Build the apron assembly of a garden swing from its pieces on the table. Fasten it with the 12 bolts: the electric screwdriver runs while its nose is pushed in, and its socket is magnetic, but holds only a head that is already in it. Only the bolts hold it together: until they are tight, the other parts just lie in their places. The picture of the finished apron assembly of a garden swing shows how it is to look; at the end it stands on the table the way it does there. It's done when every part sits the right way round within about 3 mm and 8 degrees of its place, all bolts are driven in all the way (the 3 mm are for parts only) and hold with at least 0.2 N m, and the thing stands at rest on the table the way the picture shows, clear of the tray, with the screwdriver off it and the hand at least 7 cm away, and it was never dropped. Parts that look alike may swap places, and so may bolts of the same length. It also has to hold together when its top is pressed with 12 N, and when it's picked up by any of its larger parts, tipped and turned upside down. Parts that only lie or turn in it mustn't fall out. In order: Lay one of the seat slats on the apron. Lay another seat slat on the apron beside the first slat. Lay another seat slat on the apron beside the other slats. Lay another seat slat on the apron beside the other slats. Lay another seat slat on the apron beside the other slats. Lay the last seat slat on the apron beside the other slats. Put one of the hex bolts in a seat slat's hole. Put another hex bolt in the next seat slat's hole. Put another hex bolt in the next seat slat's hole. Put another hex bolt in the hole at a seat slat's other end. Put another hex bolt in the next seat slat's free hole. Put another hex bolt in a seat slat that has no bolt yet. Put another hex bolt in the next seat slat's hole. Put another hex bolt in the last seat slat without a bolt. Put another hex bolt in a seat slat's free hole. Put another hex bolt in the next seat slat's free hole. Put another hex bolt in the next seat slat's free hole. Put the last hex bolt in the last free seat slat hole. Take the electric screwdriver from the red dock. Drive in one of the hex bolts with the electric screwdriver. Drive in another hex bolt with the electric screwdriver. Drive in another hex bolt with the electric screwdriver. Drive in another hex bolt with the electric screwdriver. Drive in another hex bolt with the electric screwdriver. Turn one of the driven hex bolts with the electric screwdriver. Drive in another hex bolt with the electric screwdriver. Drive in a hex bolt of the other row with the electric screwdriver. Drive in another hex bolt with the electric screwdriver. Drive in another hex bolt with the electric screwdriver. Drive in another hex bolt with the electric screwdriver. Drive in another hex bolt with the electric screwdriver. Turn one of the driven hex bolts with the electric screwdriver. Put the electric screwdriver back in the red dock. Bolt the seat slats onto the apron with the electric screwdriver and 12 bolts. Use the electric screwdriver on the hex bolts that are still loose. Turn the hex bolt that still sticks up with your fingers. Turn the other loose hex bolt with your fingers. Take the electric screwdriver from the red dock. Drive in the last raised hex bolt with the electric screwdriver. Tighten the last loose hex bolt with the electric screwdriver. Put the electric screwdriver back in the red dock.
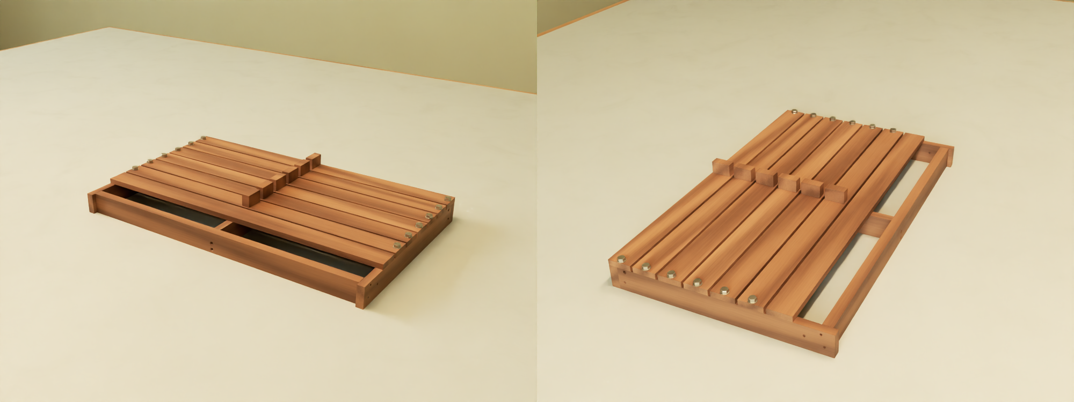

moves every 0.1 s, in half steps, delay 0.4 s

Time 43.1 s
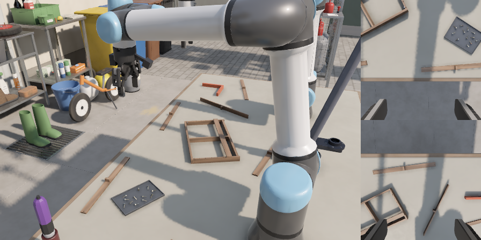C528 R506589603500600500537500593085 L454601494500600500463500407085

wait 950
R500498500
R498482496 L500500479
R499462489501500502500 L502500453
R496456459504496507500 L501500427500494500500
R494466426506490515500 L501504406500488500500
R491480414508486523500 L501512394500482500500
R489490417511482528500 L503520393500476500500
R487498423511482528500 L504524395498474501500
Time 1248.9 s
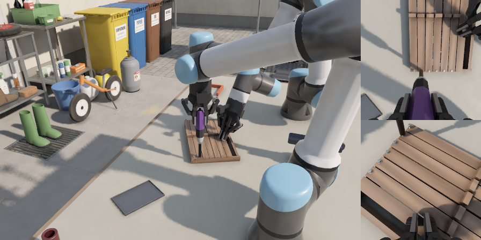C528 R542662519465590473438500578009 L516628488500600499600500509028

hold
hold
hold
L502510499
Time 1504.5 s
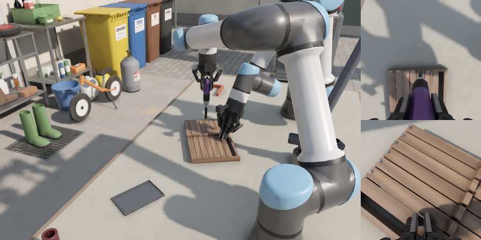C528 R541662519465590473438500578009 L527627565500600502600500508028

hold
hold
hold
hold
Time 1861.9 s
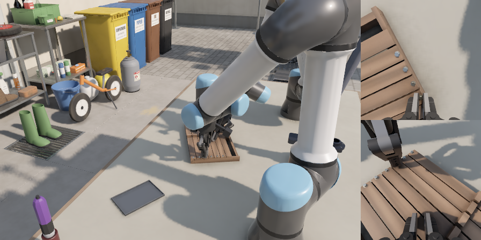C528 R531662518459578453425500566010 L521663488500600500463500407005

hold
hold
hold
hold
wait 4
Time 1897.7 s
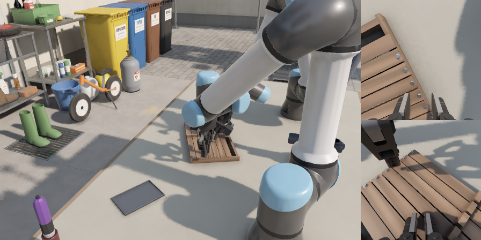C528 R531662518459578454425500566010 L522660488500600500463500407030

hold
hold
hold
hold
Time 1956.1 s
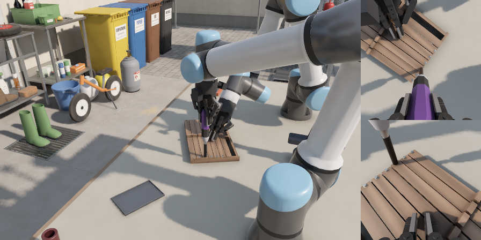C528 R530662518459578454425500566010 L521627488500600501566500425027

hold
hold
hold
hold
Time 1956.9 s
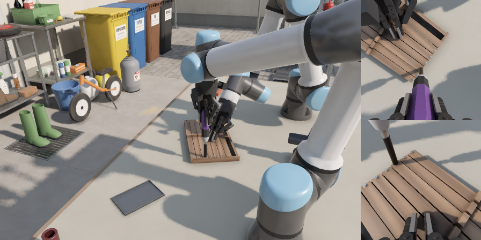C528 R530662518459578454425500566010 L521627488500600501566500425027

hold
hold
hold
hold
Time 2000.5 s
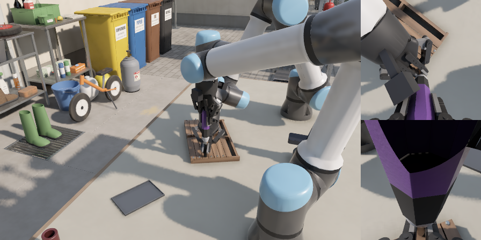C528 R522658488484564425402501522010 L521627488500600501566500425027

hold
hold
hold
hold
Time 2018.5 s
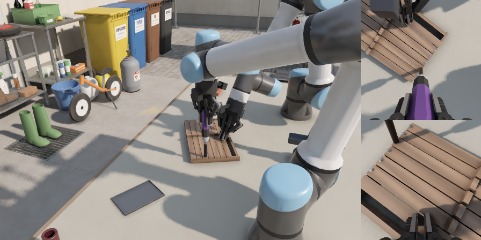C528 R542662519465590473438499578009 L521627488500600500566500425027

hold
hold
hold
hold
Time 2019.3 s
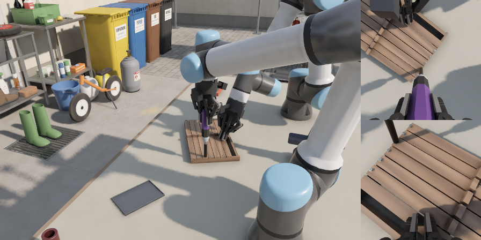C528 R542662519465590473438499578009 L521627488501600500566500425027

hold
hold
hold
hold
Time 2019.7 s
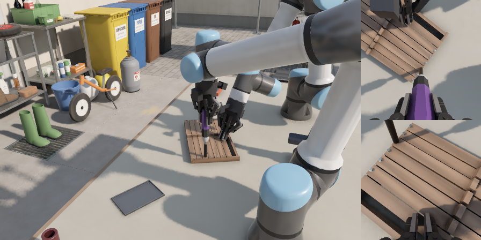C528 R542662519465590473438499578009 L521627488500600500566500425027

hold
hold
hold
hold
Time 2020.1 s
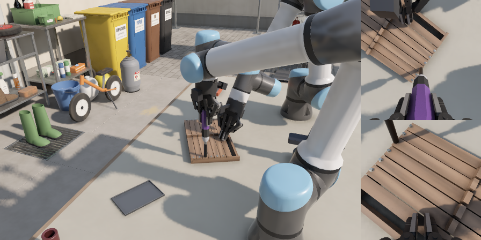C528 R542662519465590473438499578009 L521627488501600500566500425027

hold
hold
hold
hold
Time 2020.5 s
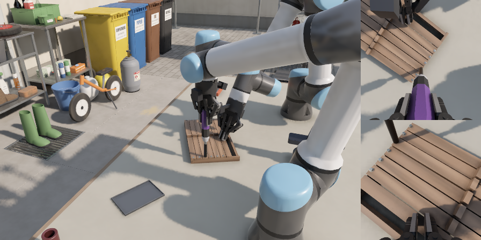C528 R542662519465590473438499578009 L521627488501600500566500425027

hold
hold
hold
hold
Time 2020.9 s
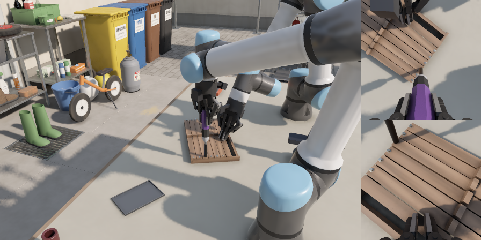C528 R542662519465590473438499578009 L521627488501600500566500425027

hold
hold
hold
hold
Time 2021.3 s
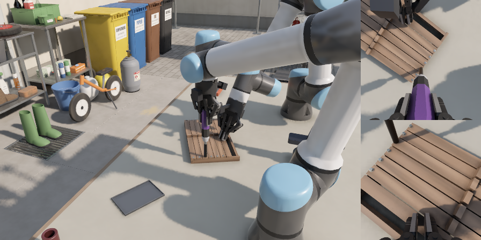C528 R542662519465590473438499578009 L521627488501600500566500425027

hold
hold
hold
hold
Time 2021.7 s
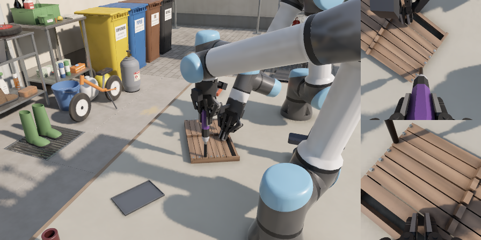C528 R542662519465590473438499578009 L521627488501600500566500425027

hold
hold
hold
hold
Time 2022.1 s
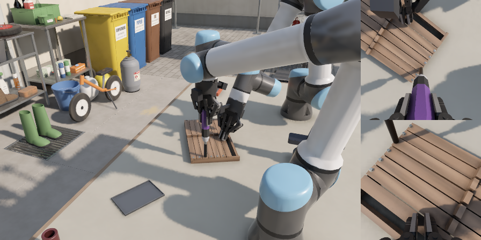C528 R542662519465590473438499578009 L521627488501600500566500425027

hold
hold
hold
hold
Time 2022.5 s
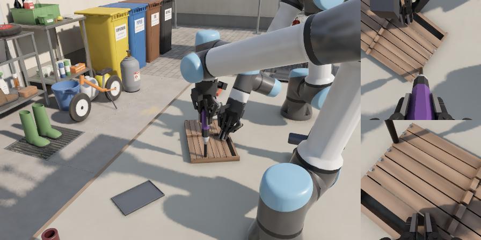C528 R542662519465590473438499578009 L521627488501600500566500425027

hold
L500496500
L500492500
L500484500
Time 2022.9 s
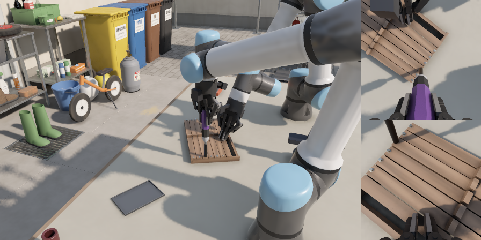C528 R542662519465590473438499578009 L521627488501600500566500425027

L500480500
L499478498
L495478496
L494480497
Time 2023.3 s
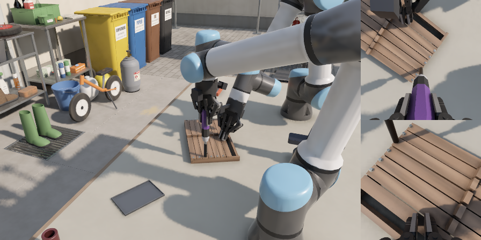C528 R542662519465590473438499578009 L521626488500600500566500425027

L495488496
L496494497
hold
hold
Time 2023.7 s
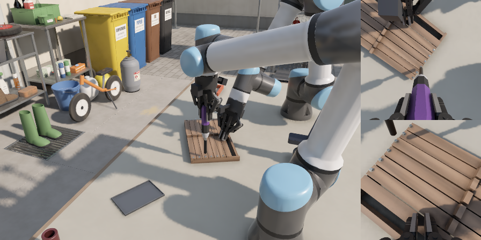C528 R542662519465590473438499578009 L520621487500600501566500425027

hold
hold
hold
hold
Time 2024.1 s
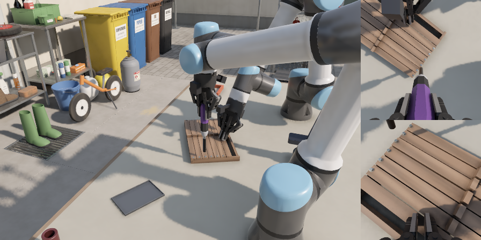C528 R542662519465590473438499578009 L520620487500600500566500425027

hold
hold
hold
hold
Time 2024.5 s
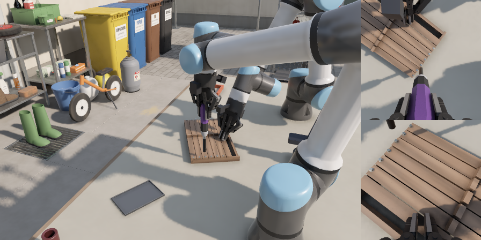C528 R542662519465590473438499578009 L520620487500600500566500425027

hold
hold
hold
hold
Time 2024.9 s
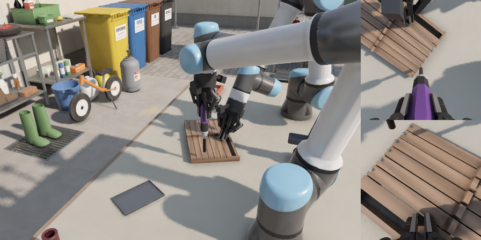C528 R542662519465590473438499578009 L520620487500600500566500425027

hold
hold
hold
hold
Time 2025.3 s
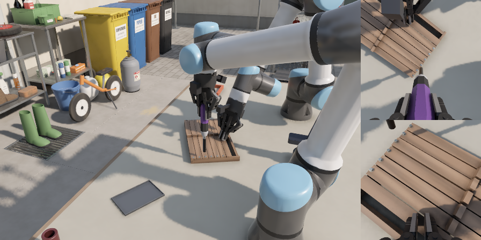C528 R542662519465590473438499578009 L520620487500600500566500425027

hold
hold
hold
hold
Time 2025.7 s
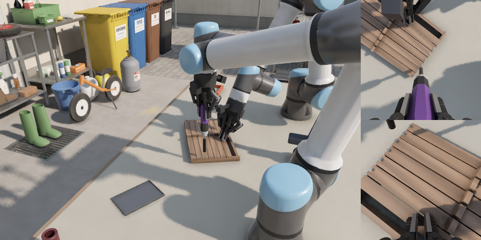C528 R542662519465590473438499578009 L520620487500600500566500425027

hold
hold
hold
hold
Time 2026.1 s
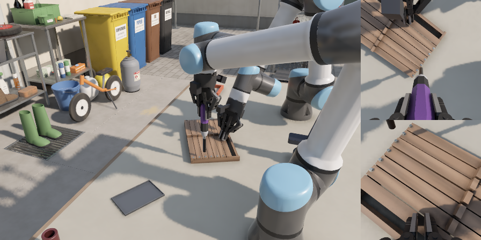C528 R542662519465590473438499578009 L520620487500600500566500425027

hold
hold
hold
hold
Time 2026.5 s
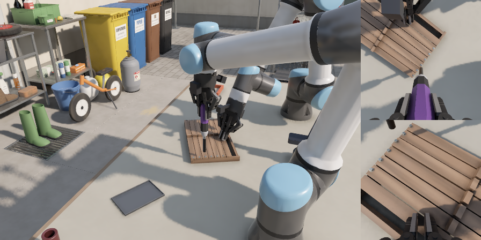C528 R542662519465590473438499578009 L520620487500600500566500425027

hold
hold
hold
hold
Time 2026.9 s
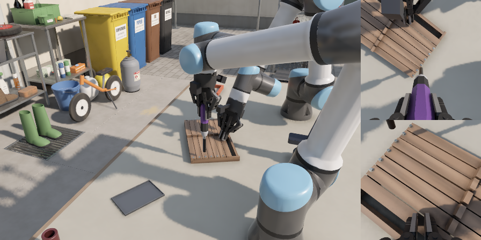C528 R542662519465590473438499578009 L520620487500600500566500425027

hold
hold
hold
hold
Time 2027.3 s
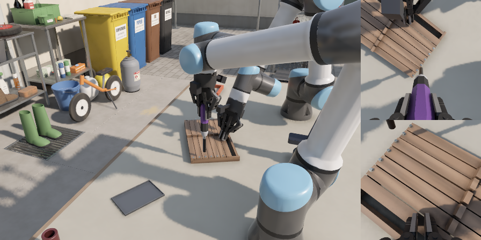C528 R542662519465590473438499578009 L520620487500600500566500425027

hold
hold
hold
hold
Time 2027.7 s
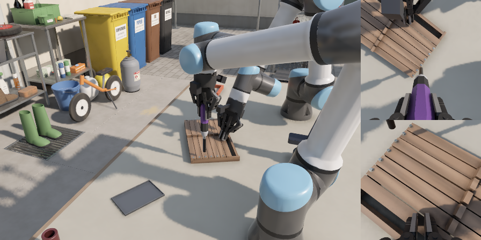C528 R542662519465590473438499578009 L520620487500600500566500425027

hold
hold
hold
hold
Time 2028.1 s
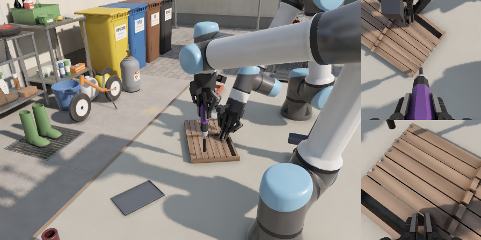C528 R542662519465590473438499578009 L520620487500600500566500425027

hold
hold
hold
hold
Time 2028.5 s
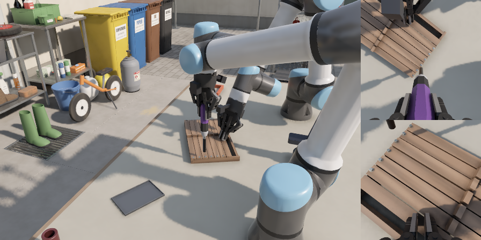C528 R542662519465590473438499578009 L520620487500600500566500425027

hold
hold
hold
hold
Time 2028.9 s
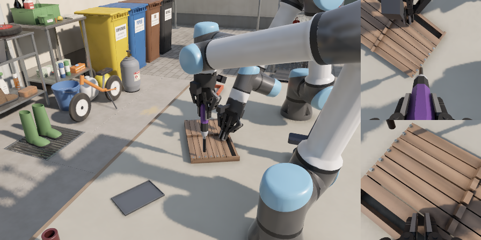C528 R542662519465590473438499578009 L520620487500600500566500425027

hold
hold
hold
hold
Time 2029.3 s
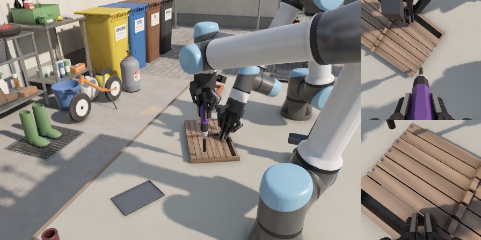C528 R542662519465590473438499578009 L520620487500600500566500425027

hold
hold
hold
hold
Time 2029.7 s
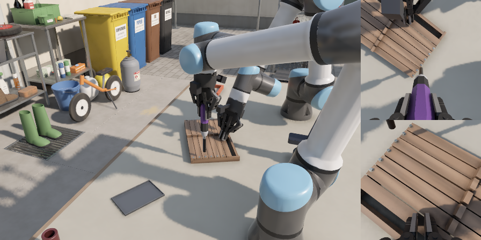C528 R542662519465590473438499578009 L520620487500600500566500425027

hold
hold
hold
hold
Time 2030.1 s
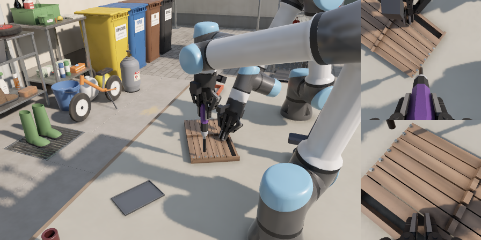C528 R542662519465590473438499578009 L520620487500600500566500425027

hold
hold
hold
hold
